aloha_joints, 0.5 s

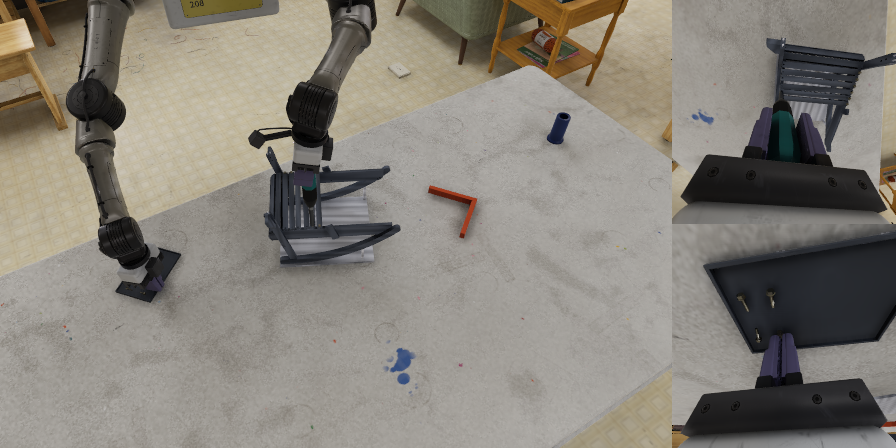R joints 63 20 -79 29 83 -63 -54, 678 -299 18, 8 12 -99, -86 50 -1, 2. L joints 93 9 -99 43 -73 83 -73, 695 83 303, -5 -16 -99, -96 27 1, 30. Torso joints 377. Base. Camera 1458 -31 1064, -62 14 -77, 25 97 -2
[1.622, 0.158, -1.729, 0.747, -1.270, 1.456, -1.271, 0.32, 1.096, 0.355, -1.370, 0.508, 1.448, -1.107, -0.939, 0.02, 0.377, 0.000, 0.000, 0.000]

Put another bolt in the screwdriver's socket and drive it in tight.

[1.628, 0.156, -1.729, 0.744, -1.270, 1.464, -1.272, 0.00, 1.094, 0.354, -1.370, 0.507, 1.448, -1.106, -0.939, 0.03, 0.377, 0.000, 0.000, 0.000]
